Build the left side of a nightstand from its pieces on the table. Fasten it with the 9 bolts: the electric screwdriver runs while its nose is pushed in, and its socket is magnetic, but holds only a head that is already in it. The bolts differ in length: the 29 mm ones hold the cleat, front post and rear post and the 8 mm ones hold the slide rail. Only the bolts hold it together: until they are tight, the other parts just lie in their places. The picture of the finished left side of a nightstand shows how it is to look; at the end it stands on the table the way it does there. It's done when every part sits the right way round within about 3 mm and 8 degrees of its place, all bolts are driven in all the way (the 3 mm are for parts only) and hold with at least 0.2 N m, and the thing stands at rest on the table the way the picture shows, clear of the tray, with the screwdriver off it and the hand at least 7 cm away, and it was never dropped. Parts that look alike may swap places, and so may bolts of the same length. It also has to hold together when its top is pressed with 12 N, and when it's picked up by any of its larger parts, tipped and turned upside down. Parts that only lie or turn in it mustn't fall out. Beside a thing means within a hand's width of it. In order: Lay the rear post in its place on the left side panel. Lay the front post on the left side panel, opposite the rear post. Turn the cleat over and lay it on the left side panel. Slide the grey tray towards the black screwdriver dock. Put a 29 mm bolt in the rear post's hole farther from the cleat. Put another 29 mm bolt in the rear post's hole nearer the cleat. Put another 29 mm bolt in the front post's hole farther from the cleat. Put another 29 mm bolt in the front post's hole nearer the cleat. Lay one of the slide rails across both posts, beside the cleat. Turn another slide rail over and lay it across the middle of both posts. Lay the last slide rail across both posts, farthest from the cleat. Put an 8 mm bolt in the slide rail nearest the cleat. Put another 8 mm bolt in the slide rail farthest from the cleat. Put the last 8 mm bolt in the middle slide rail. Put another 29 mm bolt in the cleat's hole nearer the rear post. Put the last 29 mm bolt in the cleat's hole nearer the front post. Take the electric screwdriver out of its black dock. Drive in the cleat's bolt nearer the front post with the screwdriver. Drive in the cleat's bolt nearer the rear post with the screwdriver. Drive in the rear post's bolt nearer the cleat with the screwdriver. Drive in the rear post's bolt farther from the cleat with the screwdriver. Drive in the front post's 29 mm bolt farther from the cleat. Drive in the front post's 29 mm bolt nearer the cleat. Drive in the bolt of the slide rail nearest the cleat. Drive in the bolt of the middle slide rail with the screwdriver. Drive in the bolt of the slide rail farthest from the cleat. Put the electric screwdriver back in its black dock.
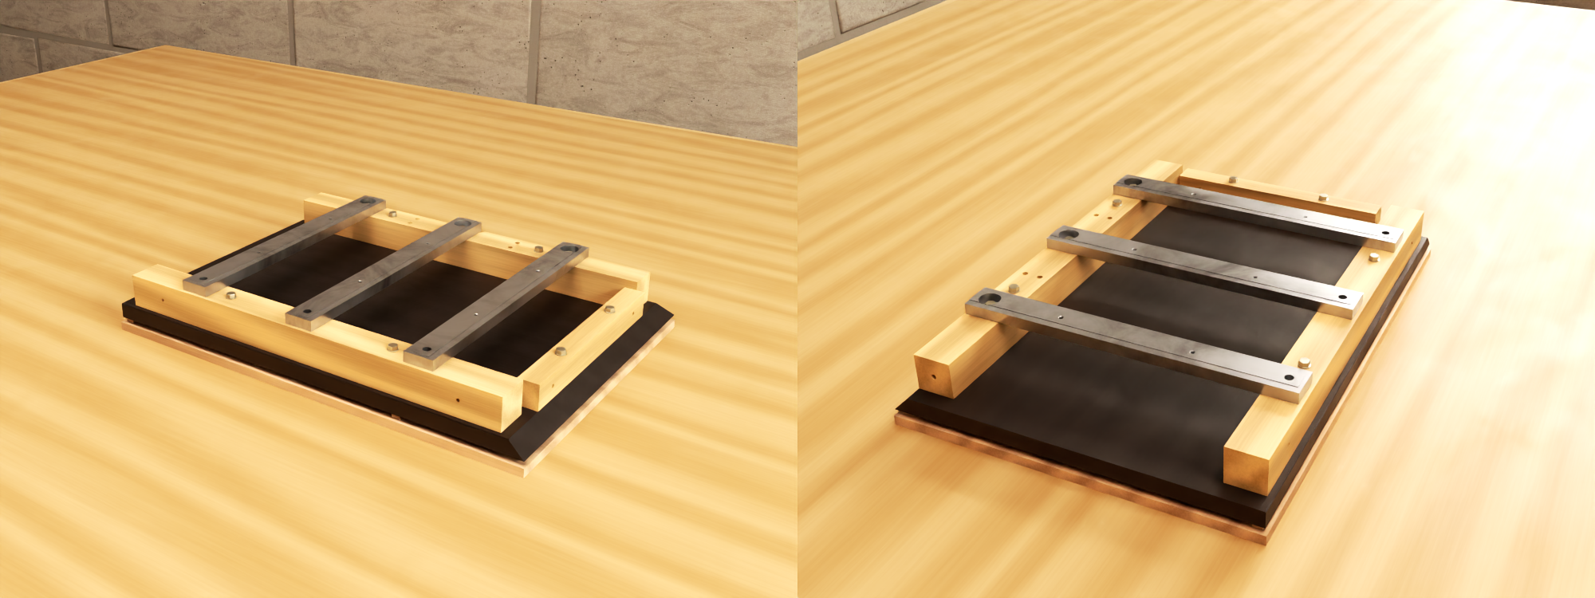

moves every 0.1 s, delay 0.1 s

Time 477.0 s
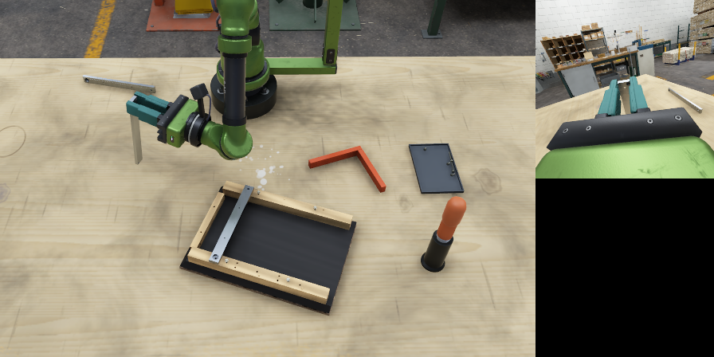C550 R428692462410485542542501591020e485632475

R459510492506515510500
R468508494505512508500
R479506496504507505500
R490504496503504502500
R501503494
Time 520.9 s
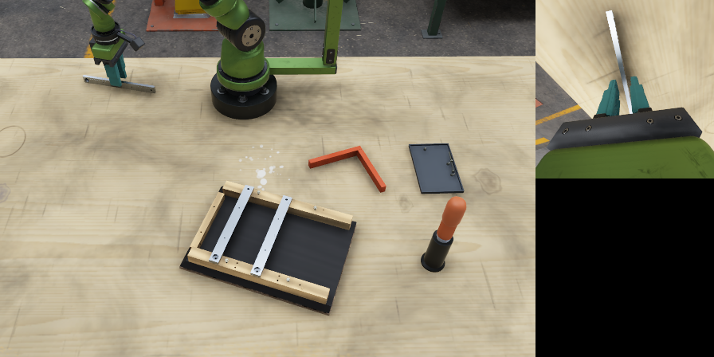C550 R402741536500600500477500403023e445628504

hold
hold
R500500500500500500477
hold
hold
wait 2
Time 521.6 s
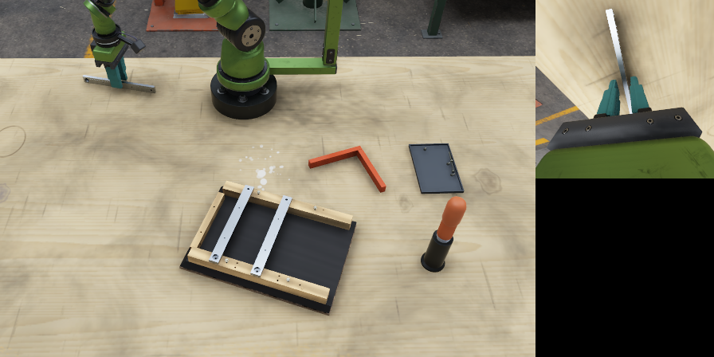C550 R402742536500600500477500403015e445628504

hold
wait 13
R500499500
R500497499500499500500
R500494496500497500500
R501492489500491500500
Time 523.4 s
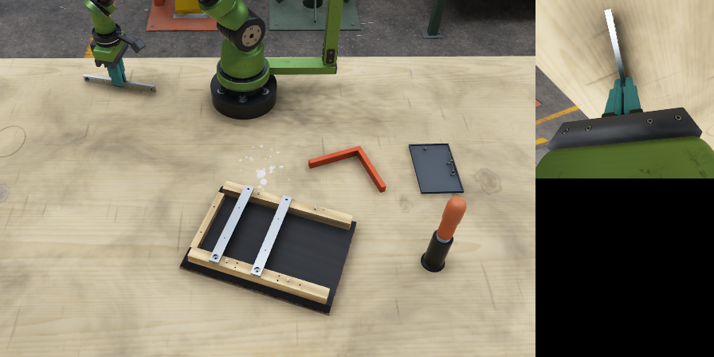C550 R402741536500600500478500402007e445627504

R503492481500484500500
R504494470500475500500
R505496462500468500500
R506498458500464500500
R506498458500463500500
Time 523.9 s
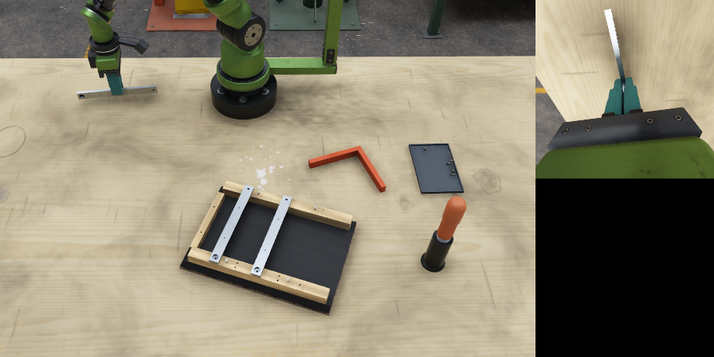C550 R404738522500600500520500402007e453624504

R507500458500463500500
R508501458500463499500
R509501458500463500500
R508500459499464500500
R507501465499469500500
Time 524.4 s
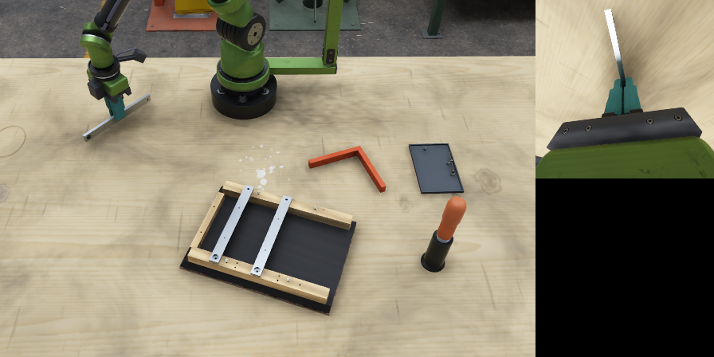C550 R409739497500600500582500443007e459622501

R505503472500475500500
R503505482500483500500
R502506491500491500500
R500505497
R500504500499499499500
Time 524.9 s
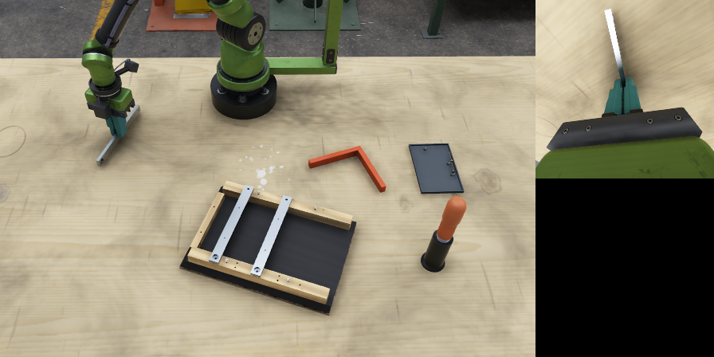C550 R410741488500600500595500468007e458623498

R499502502498500494500
R498500502496500488500
R498499502494500484500
R498499501494500481500
R498500502494500480500e470519497
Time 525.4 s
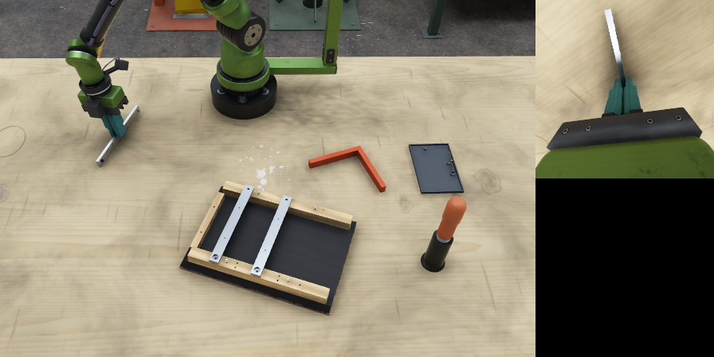C550 R410742489522597493592476469007e448627500

R498500502493500480500e471523492
R498500501493501480500e472526490
R498500500494501480500e472529490
R498501500494500482500e474528493
R497501500495500486500e478525495
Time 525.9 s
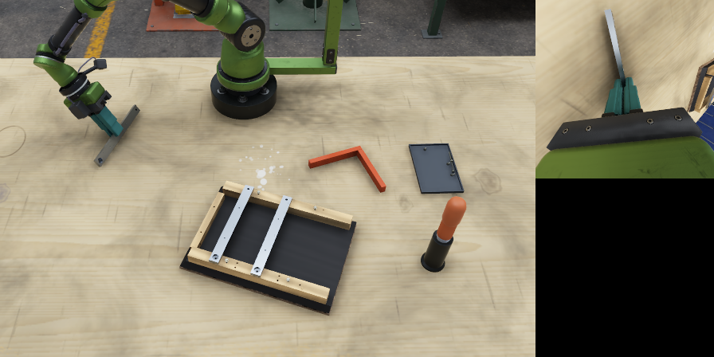C550 R409742490553583483579444473007e436638496

R494501502497501492500
R491501503499501497514e492511497
R489501505500500500509
R489501505e496508496
R488500505
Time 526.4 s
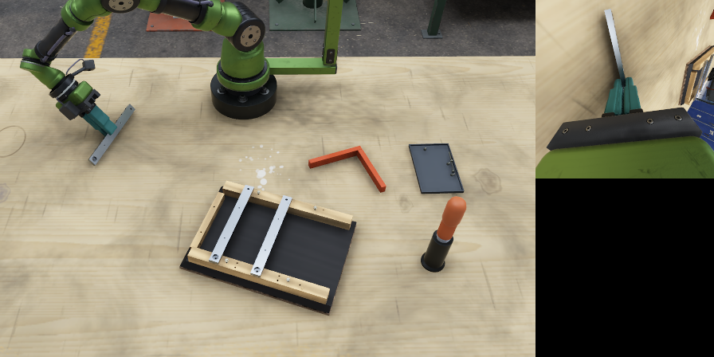C550 R404742491562576479572435476015e427648494

R488500503e496508497
R488500503
R490500503e496508497
R489500504
R490500503e496509497
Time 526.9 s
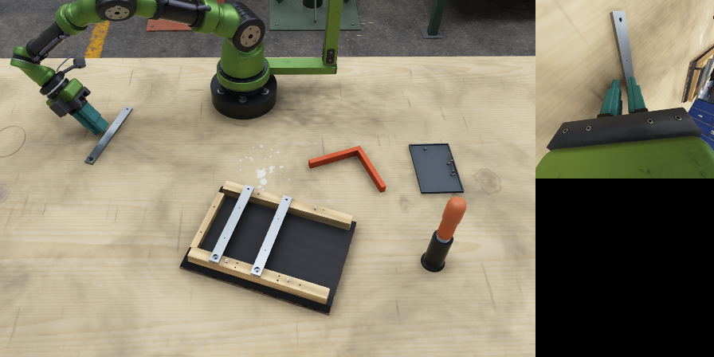C550 R398742493561576479572436476016e425652494

R494496503
R497492501501499501505e503499494
R495489501502496504500e508496490
R491488501502492509509e512495485
R484490504503487515500
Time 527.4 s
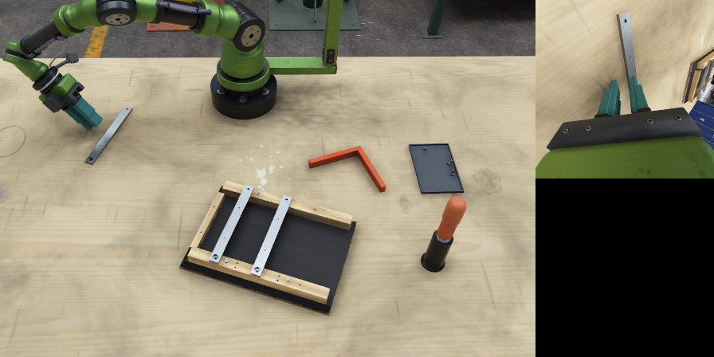C550 R395739494559579483576439477025e426653491

R478493506504481521507
R472496505503477526500
R470498502501476528506
R471498501499478526500e522483493
R474498500497480523500
